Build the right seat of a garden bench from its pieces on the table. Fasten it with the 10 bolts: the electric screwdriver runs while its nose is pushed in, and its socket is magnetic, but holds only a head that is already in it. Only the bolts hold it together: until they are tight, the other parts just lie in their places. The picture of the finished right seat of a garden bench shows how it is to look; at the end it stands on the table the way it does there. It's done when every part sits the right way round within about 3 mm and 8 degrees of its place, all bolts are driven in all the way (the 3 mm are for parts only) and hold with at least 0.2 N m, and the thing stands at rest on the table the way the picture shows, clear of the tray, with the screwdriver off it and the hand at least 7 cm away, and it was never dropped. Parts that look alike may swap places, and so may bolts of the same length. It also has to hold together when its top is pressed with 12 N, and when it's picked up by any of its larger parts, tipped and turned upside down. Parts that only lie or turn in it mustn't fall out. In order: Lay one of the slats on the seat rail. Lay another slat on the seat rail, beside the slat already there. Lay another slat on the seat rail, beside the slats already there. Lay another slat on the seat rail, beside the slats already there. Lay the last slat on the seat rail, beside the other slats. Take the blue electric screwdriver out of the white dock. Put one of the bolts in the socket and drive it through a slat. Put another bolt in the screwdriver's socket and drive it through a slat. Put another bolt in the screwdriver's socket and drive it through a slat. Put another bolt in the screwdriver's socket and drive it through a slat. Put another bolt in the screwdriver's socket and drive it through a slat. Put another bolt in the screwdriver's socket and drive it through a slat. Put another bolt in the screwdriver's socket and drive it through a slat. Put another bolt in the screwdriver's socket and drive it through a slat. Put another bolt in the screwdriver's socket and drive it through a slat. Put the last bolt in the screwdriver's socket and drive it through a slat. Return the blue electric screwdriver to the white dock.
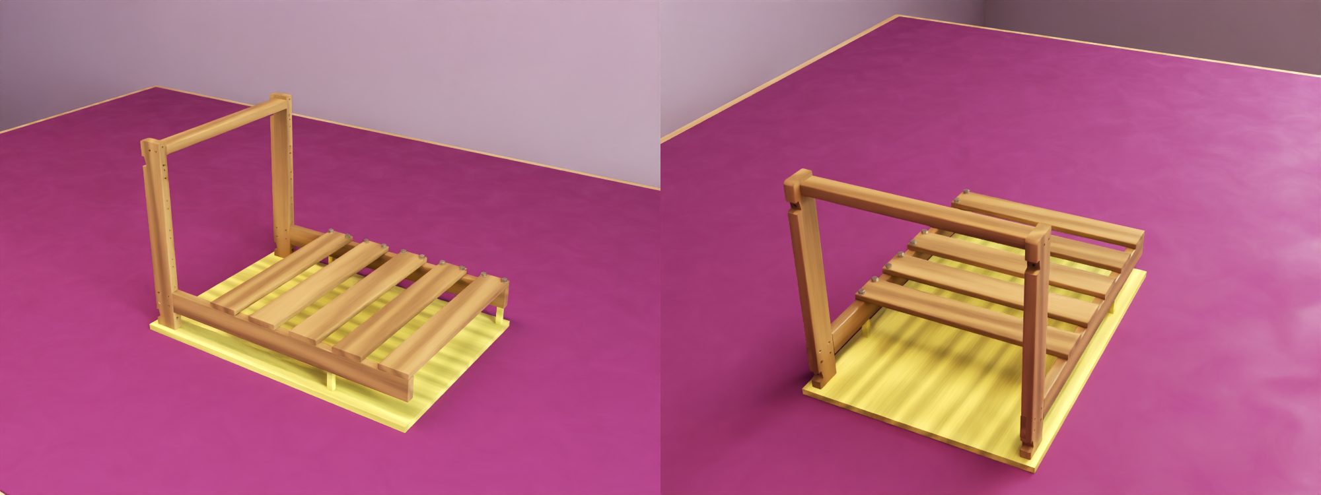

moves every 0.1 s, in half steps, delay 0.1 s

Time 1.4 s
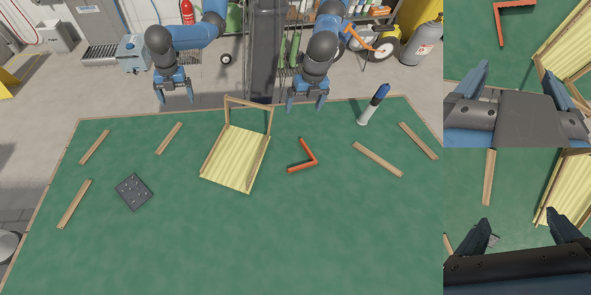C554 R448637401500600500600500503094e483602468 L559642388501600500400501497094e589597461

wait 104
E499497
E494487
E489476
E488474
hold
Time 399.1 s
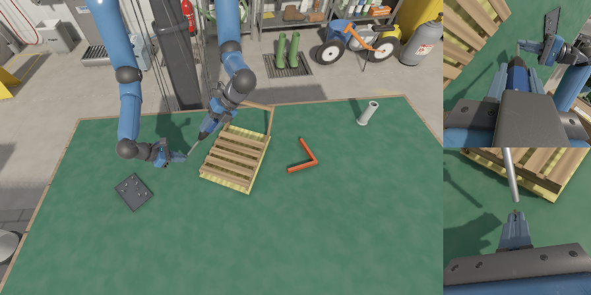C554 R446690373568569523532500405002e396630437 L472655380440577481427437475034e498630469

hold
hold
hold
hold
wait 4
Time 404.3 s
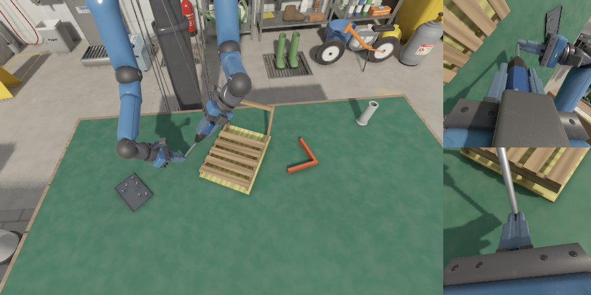C554 R445690373568569523532500405002e396630437 L468658381440578481426437475034e497630470

hold
hold
hold
hold
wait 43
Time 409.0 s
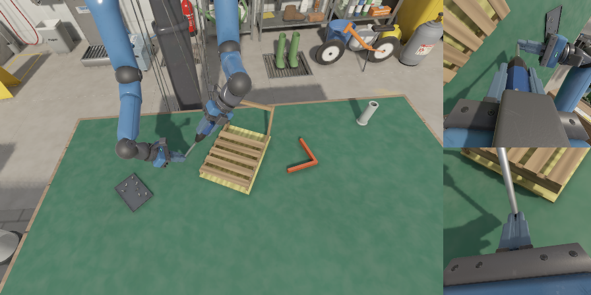C554 R445689373568569523532500405002e396630437 L468658381440577481426437475034e497630470

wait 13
R500498500500500500507
R502500501
hold
hold
hold
R496496499
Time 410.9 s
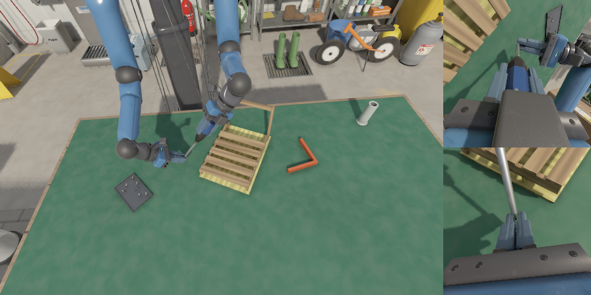C554 R446690373568569523532500405007e396630437 L468658381440578481426437475034e497630470

R489490496500500500504
R477486488497500501500 L505496497
R464486482496498505500 L512490489501500496500
R447490469489492513500 L523478476503500491500
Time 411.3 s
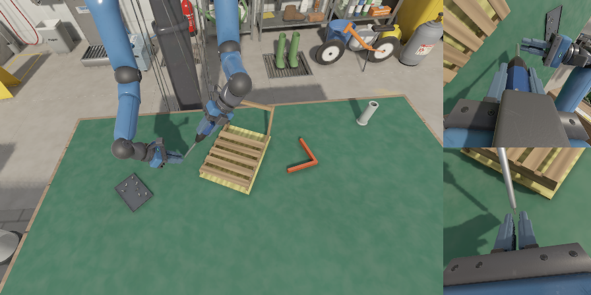C554 R442687371568570523532499405011e395630436 L469658380440578481426437475034e497630470

R429500455479484525500 L535466465503500486500
R415506446472478533500 L548458453505502479500
R407506443469474540500 L557452445508502471500
R405504443469470547500 L564450441509502467500
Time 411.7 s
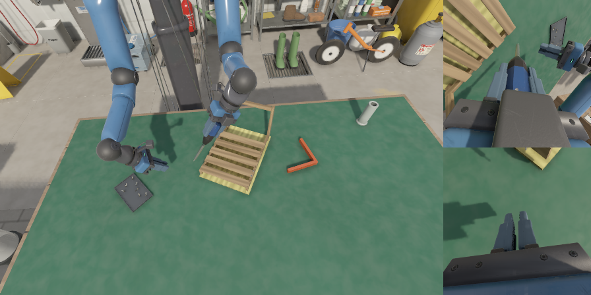C554 R425688361550585517545492411011e394629431 L478651372451586485418449474033e499626459

R405502443471468547500 L569458441510504465500
R407500445474468546500 L572466438510504463500
R410500447480470542500 L576476433510504463500
R425506454487478533500 L574486432510504465500
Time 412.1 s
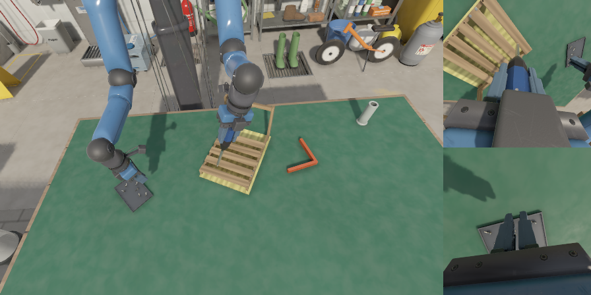C554 R405688348516599506567494426011e394627426 L493643358476597494407475473034e500614439

R444518464490486524500 L572494431508502469500
R467528480494492513500 L562498441506502475500
R487530494498496506500 L547498455504502482500
R497520501 L530504472501502490500
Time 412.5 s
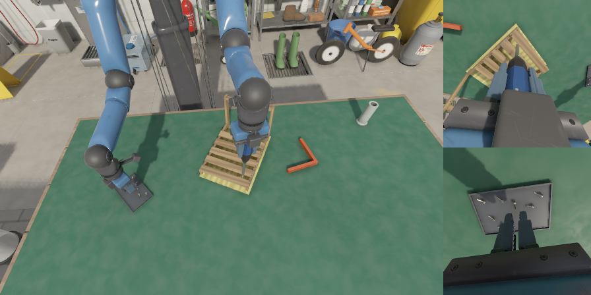C554 R394693342501600501574500433011e393625421 L507642344496600501404497474034e502598424

R501506503 L514514490499500496500
L503514499
L499506502
R500500500
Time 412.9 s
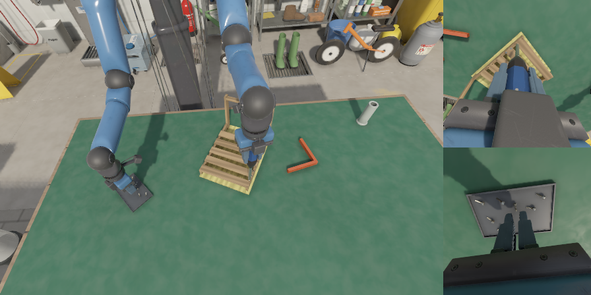C554 R395695342500600501575500433011e393624421 L510645342499600501403500474034e503593420

hold
hold
hold
hold
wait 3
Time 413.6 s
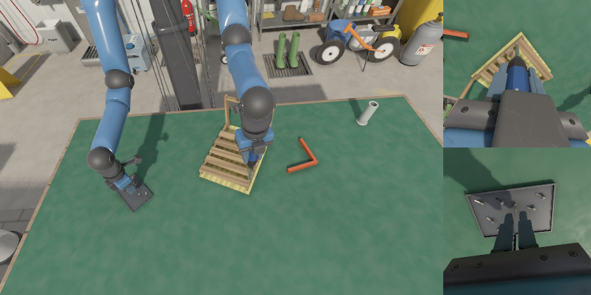C554 R395695342500600501575500433011e393624421 L510645342499600501403500474034e503593420

hold
hold
hold
hold
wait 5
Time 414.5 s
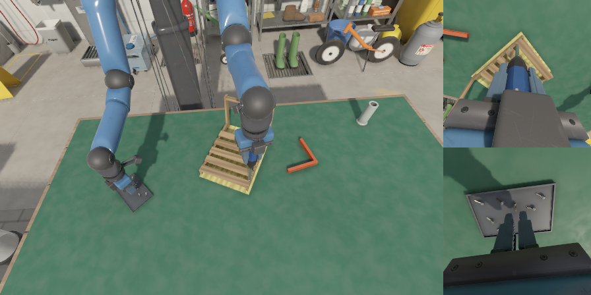C554 R395695342501600501575500433011e393624421 L510645342499600501403500474034e503593420

hold
hold
hold
hold
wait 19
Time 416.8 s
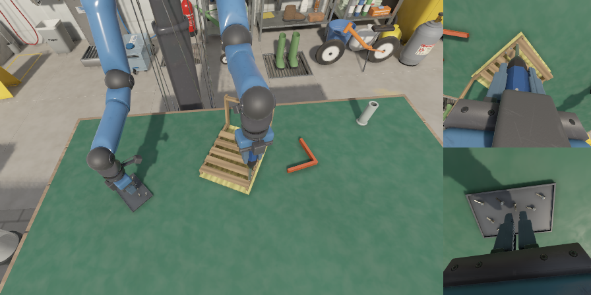C554 R395695342501600501575500433011e393624421 L510645342499600501403500474034e503593420

hold
hold
hold
hold
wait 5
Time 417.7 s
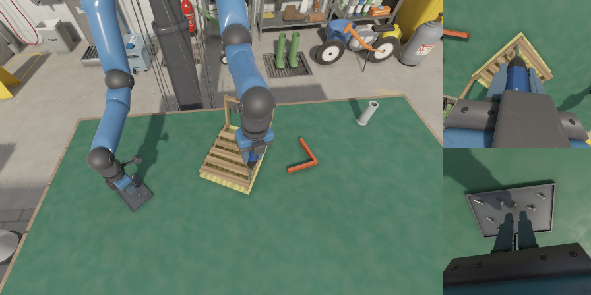C554 R395695342501600501575500433011e393624421 L510645342499600501403500474034e503593420

R499500502500500500503
R499506502500502500500 L499504504
R501514504500504500500 L500512506
R501518503500504500497 L500514506
R501520503 L501510504
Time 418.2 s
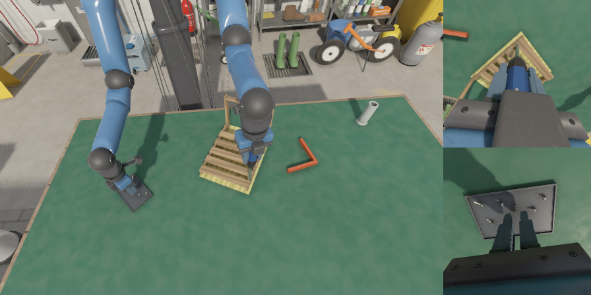C554 R395697342500600501574500432014e393624421 L510647342499600501403500474034e503594421

R501518503498502499500 L499506502
R501514503 L500506500
R499508502
hold
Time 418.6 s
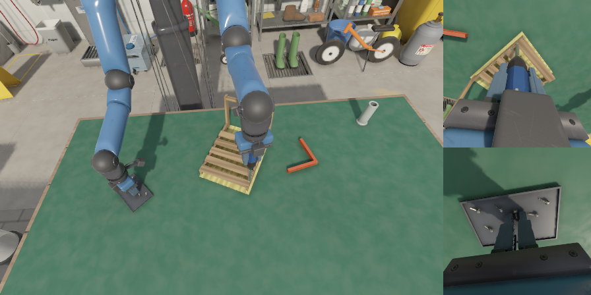C554 R395701342501600500572500431010e393624421 L510649343500600501403500474034e503595421

R500500500500500500497
hold
R500500500500500500497
hold
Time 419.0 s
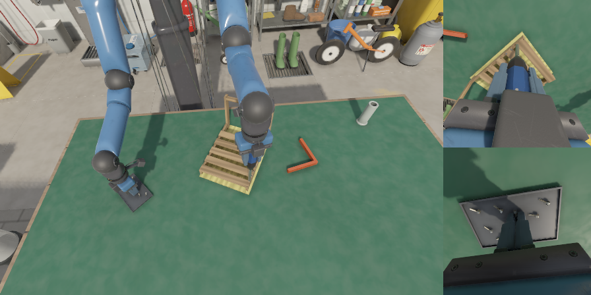C554 R395701342501600500572500431005e393624420 L510649343500600501403500474034e503595421

hold
R500492500
R500482500
R500478500500500500507
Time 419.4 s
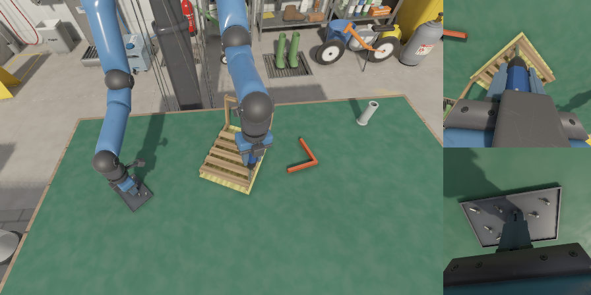C554 R395700342501600500572500431002e393624420 L510649343500600501403500474034e503595421

R499478502
R499486502
hold
hold
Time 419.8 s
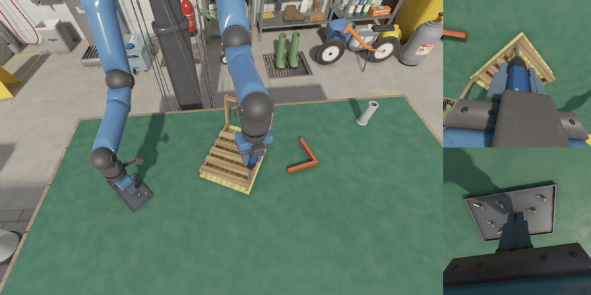C554 R395696342501600500572500431002e393625421 L510649343500600501403500474034e503595421

R500498500
hold
hold
hold
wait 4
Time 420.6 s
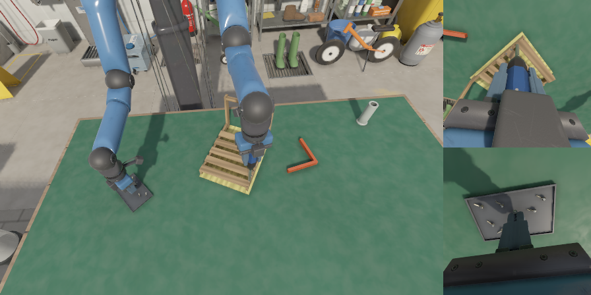C554 R395696342501600501572500431002e393624421 L510649343500600501403500474034e503595421

hold
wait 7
R499492502 L499500502
R499484502 L501504503
R509482503501500498500 L501506503
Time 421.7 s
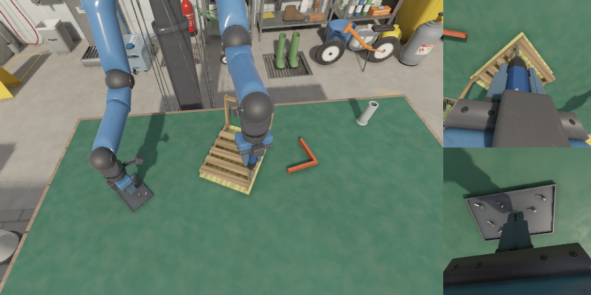C554 R395696342501600500572500431002e393625421 L510650343500600501403500474034e503595421

R527486507501502496500 L499506502
R552488509503506491500 L500508500
R575488510504510487500 L500512500
R592488510508514484500 L502512501
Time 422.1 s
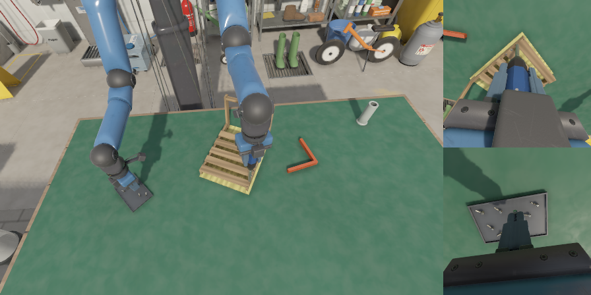C554 R401692344504600502571498429002e395625422 L510651343500600501403500474034e503595421

R599488512510516478500 L502512501
R601488513510516476500
R603488514513518475500 L500510500
R603486514515518473500 L499510502
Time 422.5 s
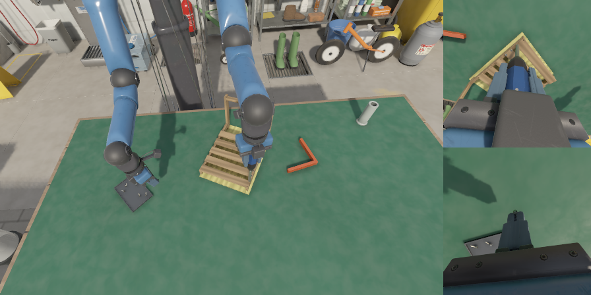C554 R422690346519598507562493422002e399624421 L511651343499600501403500474034e503595421

R603484514515518473500
R603486514517518476500
R603488514517518476500
R602486511517518476500
